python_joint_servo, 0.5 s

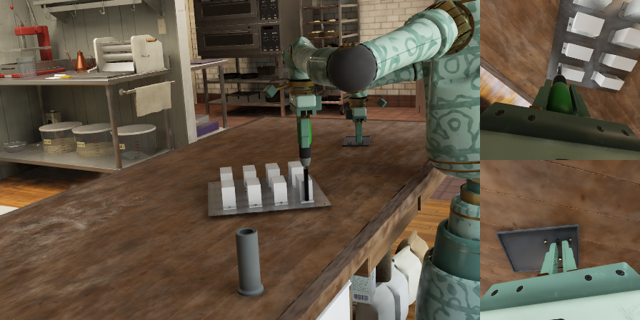R joints 51 53 -59 93 94 -99 40, 476 -339 20, 0 0 -100, -41 91 0, 10. L joints 64 74 -60 128 117 -113 -57, 379 330 169, 1 1 -100, 57 -82 0, 34. Torso joints 302. Base. Camera -202 1546 476, 52 -82 -25, -85 -52 -7
right.servo_j([0.894, 0.927, -1.024, 1.624, 1.634, -1.730, 0.706])
right.gripper.move(0.010)
left.servo_j([1.112, 1.290, -1.045, 2.227, 2.037, -1.973, -0.994])
left.gripper.move(0.034)
torso.move(0.302)
base.move(0.000, 0.000, 0.000)

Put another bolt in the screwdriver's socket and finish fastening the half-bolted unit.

right.servo_j([0.887, 0.919, -1.025, 1.608, 1.621, -1.716, 0.693])
left.servo_j([1.105, 1.286, -1.050, 2.222, 2.028, -1.971, -0.997])
left.gripper.move(0.001)
